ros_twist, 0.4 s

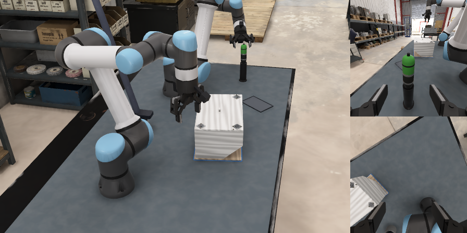R 380 -400 382, 0 0 -100, -49 -87 0, 85. L 396 709 191, 25 -92 -32, -97 -26 -1, 79. Camera 736 -1582 1143, -28 80 -53, 95 29 -6

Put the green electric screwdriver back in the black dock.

right_twist: {linear: {x: 0.000, y: 0.000, z: 0.000}, angular: {x: 0.00, y: 0.00, z: 0.00}}
right_gripper: {position: 0.085}
left_twist: {linear: {x: -0.014, y: 0.067, z: 0.070}, angular: {x: 0.01, y: 0.01, z: 0.00}}
left_gripper: {position: 0.085}
